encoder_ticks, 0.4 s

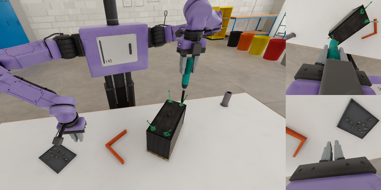R joints 90 69 65 124 -71 -92 -86, 359 -272 846, -16 -5 -99, -19 -98 8, 12. L joints 114 67 87 123 -28 -125 93, 399 237 1108, 1 0 -100, -15 -99 0, 36. Torso joints 772. Base. Camera 824 -102 1334, -79 25 -56, 33 94 -4
3078,2836,2784,3458,1238,1004,1071,12,3345,2805,3042,3449,1735,625,3110,36,772,0,0,2048

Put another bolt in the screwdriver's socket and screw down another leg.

3053,2948,2754,3305,1367,1046,858,22,3346,2805,3042,3449,1736,623,3111,0,772,0,0,2048
